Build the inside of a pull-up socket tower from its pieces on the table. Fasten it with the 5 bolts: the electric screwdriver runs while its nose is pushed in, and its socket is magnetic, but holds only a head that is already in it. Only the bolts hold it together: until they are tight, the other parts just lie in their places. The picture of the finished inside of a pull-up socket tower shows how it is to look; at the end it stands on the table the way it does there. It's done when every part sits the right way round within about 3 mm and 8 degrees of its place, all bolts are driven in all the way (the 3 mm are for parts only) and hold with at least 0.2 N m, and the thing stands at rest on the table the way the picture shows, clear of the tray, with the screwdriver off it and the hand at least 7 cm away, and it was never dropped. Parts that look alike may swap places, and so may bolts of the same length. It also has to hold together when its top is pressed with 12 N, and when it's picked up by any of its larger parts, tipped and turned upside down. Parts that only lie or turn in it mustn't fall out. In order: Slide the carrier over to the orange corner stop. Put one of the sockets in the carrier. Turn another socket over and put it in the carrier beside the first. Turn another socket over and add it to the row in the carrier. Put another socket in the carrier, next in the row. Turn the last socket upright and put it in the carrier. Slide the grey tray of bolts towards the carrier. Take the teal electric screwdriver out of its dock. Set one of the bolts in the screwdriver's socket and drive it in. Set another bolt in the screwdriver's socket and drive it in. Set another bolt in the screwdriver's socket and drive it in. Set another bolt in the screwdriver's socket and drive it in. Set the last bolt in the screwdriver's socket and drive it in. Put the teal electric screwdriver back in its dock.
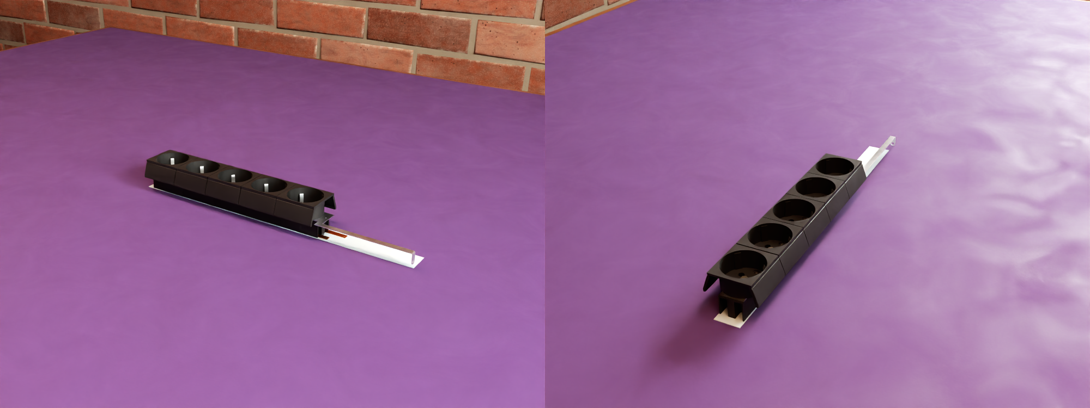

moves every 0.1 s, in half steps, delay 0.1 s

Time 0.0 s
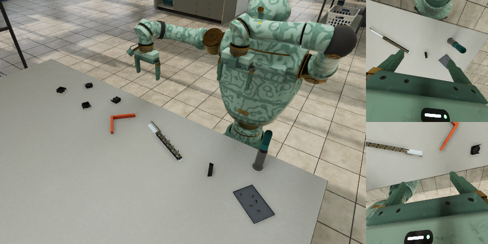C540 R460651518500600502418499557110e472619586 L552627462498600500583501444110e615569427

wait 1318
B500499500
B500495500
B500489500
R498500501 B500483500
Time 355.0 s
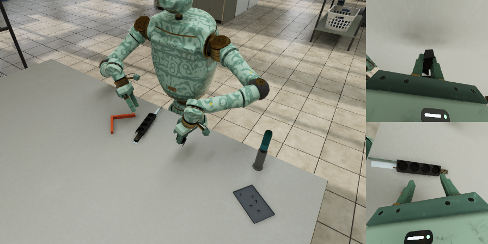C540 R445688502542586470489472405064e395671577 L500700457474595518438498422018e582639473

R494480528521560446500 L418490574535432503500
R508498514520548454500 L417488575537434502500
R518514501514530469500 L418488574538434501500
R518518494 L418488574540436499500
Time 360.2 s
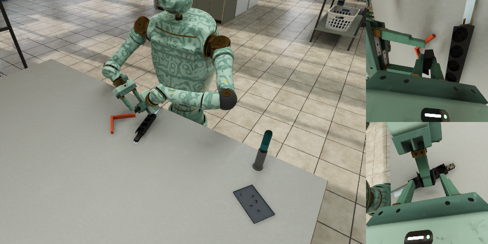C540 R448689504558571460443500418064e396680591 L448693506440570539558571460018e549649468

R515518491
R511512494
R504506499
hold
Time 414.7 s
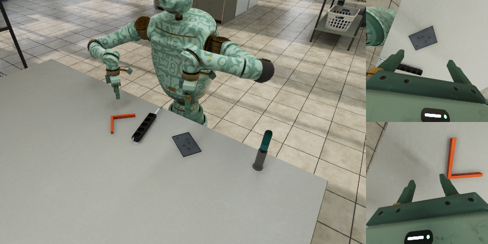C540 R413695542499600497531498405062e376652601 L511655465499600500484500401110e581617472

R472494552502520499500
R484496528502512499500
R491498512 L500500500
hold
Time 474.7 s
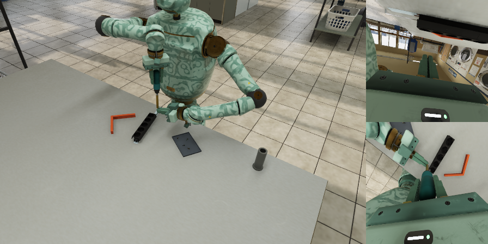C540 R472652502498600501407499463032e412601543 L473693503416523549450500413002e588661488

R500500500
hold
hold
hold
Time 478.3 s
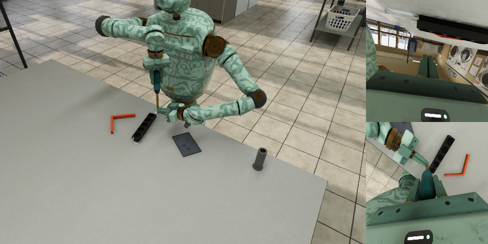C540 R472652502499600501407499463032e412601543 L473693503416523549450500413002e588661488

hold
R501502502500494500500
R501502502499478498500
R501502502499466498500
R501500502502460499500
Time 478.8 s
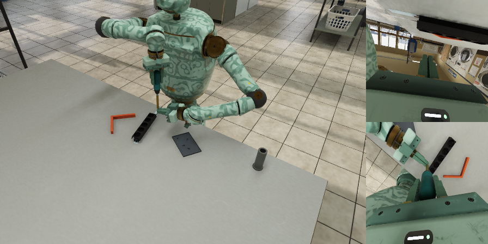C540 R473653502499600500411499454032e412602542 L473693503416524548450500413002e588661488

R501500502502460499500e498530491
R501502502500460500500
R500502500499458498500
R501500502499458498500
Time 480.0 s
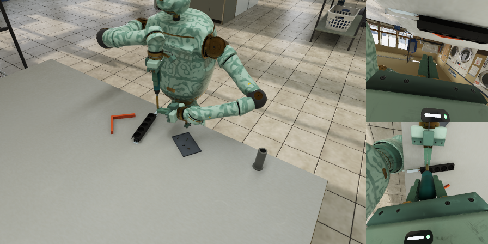C540 R474653502499600501479501402032e412614539 L473693503416523549450500413002e589661488

R501498502502460499500
R501500502502462499500
R500498500500460497500
R500498503499460498500e499506498
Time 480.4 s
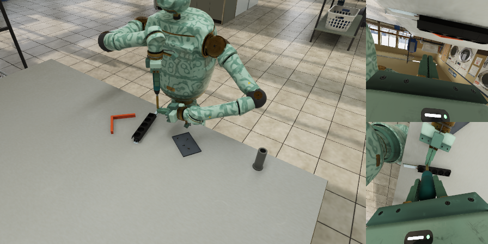C540 R474653503499600501508501400032e413618539 L473693503416523549450500413001e588661489

R500496503500462500500
R501496502502466499500
R500496500502474499500e502498499
hold
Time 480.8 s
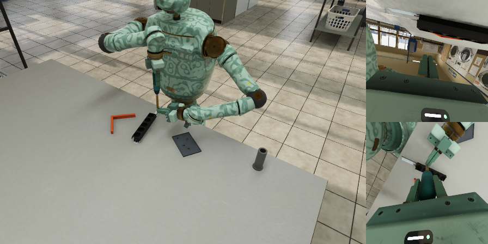C540 R474653503500600501534501406032e414619538 L473693503416523549450500413001e588661488

R500496503500496500500
hold
hold
hold
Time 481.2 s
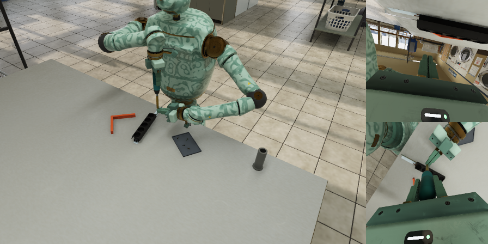C540 R474653503500600501538501407032e413619538 L473693503416523549450500413001e588661488

hold
hold
hold
hold
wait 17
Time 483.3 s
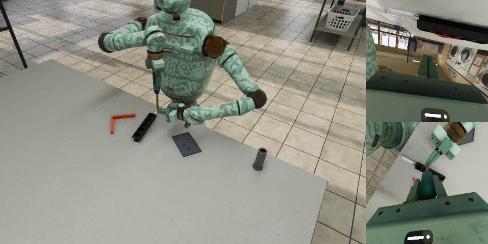C540 R474653503500600501537501407032e413619538 L473693503416523549450500413001e588661488

hold
hold
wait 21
L500500500500500500514
L500500500500500500510
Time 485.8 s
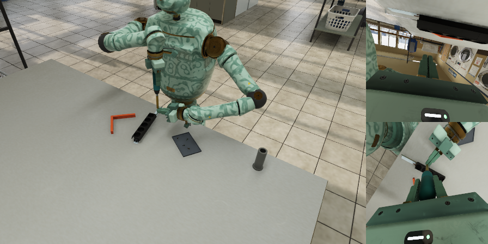C540 R474653503500600501537501407032e413619538 L473693503416523549450500413001e588661488

hold
hold
L501500502
R498492504 L502512499499500498500
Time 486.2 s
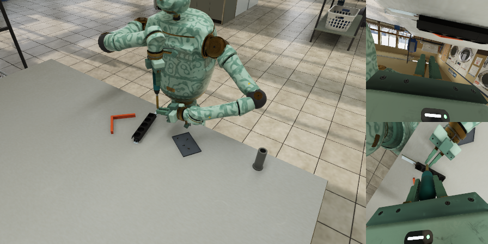C540 R474653503500600502537502407032e413619538 L473693503416523549450500413011e588661488

R496490508 L498526497496500495500
R486506518 L470534498490500480500
R476528531497500500500 L441534495481500466500
R467544539 L423532492476500460500
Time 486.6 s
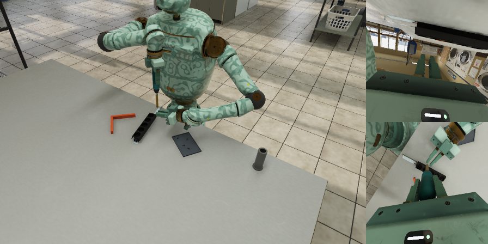C540 R473653505499600501537501407032e412619539 L471698503417529548450501413011e585662486

R464548541 L427530491478500462489
R468548537498500501500 L452528494483498472500e422472462
R473548531 L478528497491498485500
R486538521 L494522499
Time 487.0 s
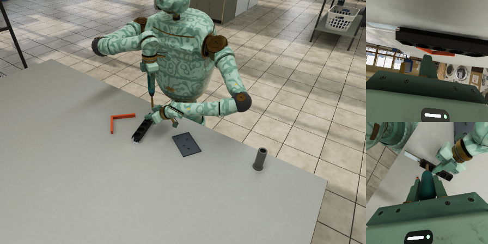C540 R466663512500600499537499407032e402627544 L457704501428555542450501413000e566656475

R493528511e493534508 L500516500
R498512504 L500508500
R501502502 L501504502
L501502502
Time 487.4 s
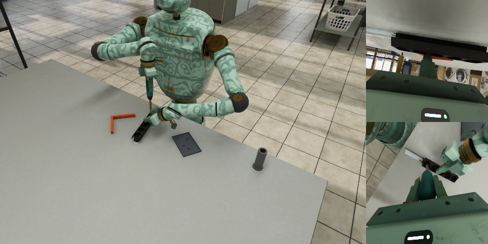C540 R463670515500600499537499407032e400634546 L456708501429557541450501413000e564657475

L501502502
hold
hold
hold
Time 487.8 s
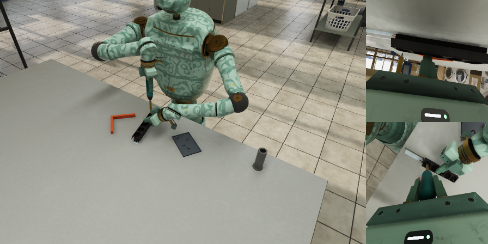C540 R464669515499600499537499407032e400634546 L456708501429557541450501413000e564657475

hold
hold
hold
hold
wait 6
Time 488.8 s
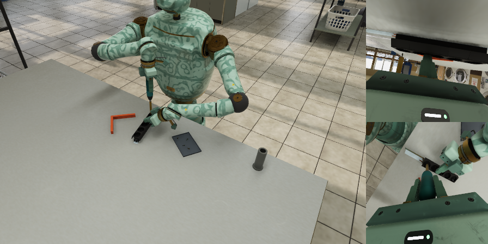C540 R464669515499600499537499407032e400634546 L456708501429557541450501413000e564657475

hold
hold
hold
hold
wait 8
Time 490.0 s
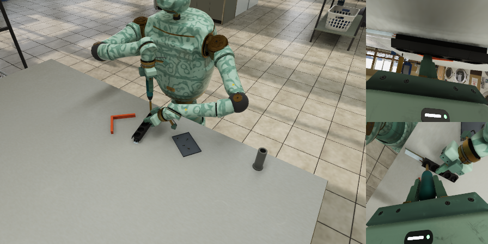C540 R464669515499600499537499407032e400634546 L456708501429557541450501413000e564657475

hold
hold
hold
hold
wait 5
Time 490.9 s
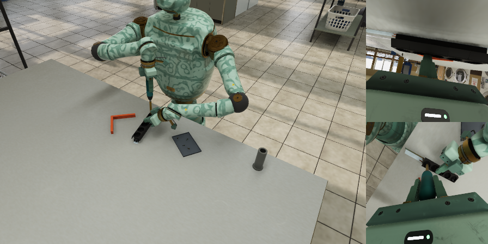C540 R464669515499600499537499407032e400634546 L456708501429557541450501413000e564657475

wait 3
R500508503 L501502502
R498522501
R497526502
R498520501 L500504500
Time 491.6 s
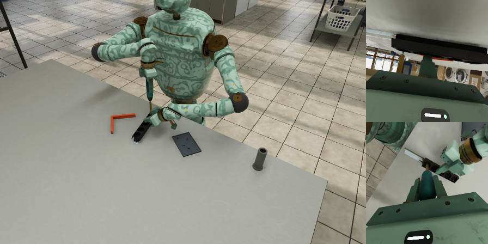C540 R463672515499600499537499407032e400636547 L456708501429557541450501413000e564657475

R501510502
R501504502
hold
R500500500
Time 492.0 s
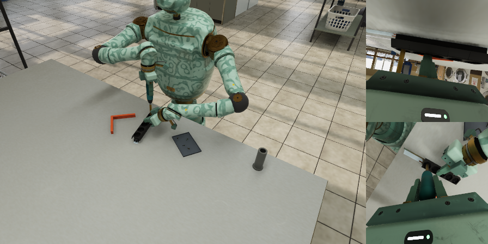C540 R463675515499600499537499407032e400639547 L456708501429557541450501413000e564658475

R500500500
hold
R500498500
R503498500
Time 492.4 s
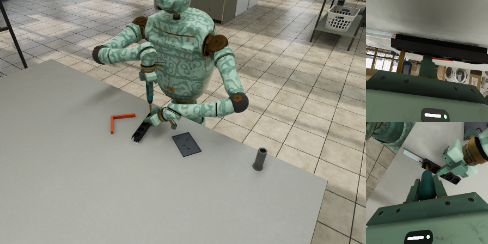C540 R463675515499600499537499407032e400639547 L456708501429557541450501413000e564658475

hold
R502498503
R500498503
R497498502
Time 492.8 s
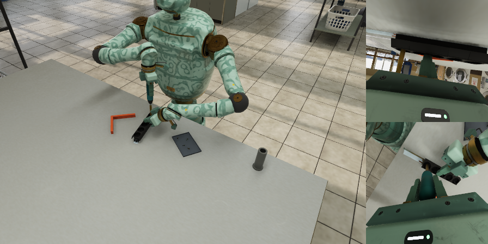C540 R464676516499600499537499407032e400639547 L456708501429557541450501413000e564658475

R498498501
R500498497
hold
R503500500
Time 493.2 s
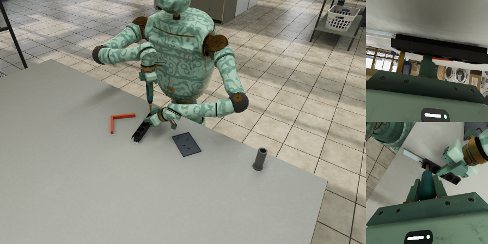C540 R463676515499600499537499407032e400639547 L456708501429557541450501413000e564658475

hold
hold
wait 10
R501500502
R501502502
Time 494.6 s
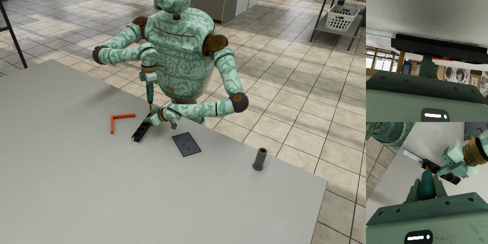C540 R464676515499600499537499407032e400639547 L456708501429557541450501413000e564658475

R500504500
R500504500500500497500
R500506500
R501508502
